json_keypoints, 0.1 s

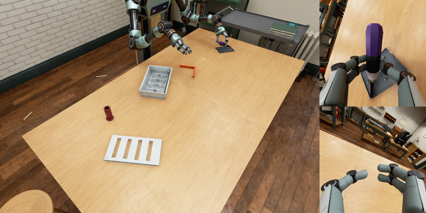R 701 -400 305, 92 -14 -36, 6 -87 49, 20, tips 0 -19 129, 12 18 131, -12 18 131. L 631 289 69, 65 -39 -65, -75 -20 -63, 24, tips 0 21 145, 12 -20 146, -12 -20 146. Base. Camera 1217 -1259 877, -46 52 -72, 76 65 -1
{"right": {"points": [590.5, -382.8, 348.0, 700.1, -382.4, 295.3, 702.3, -416.9, 314.5], "thumb": [0.0, -19.1, 129.0], "index": [11.5, 17.6, 130.8], "middle": [-11.5, 17.5, 130.8]}, "left": {"points": [552.8, 336.0, 146.6, 614.7, 284.8, 54.7, 647.7, 293.4, 82.7], "thumb": [0.0, 21.5, 145.4], "index": [11.5, -20.0, 146.1], "middle": [-11.5, -19.5, 146.0]}, "base": [0.0, 0.0, 0.000]}

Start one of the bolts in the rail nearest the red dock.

{"right": {"points": [590.2, -383.1, 348.1, 699.8, -382.7, 295.4, 702.0, -417.1, 314.6], "thumb": [0.0, -18.4, 129.0], "index": [11.5, 17.2, 130.7], "middle": [-11.5, 17.2, 130.8]}, "left": {"points": [565.9, 339.3, 156.7, 620.1, 287.5, 61.8, 644.2, 291.5, 77.9], "thumb": [0.0, -1.9, 135.7], "index": [11.5, -2.5, 139.5], "middle": [-11.5, -2.3, 139.5]}, "base": [0.1, 0.2, 0.000]}
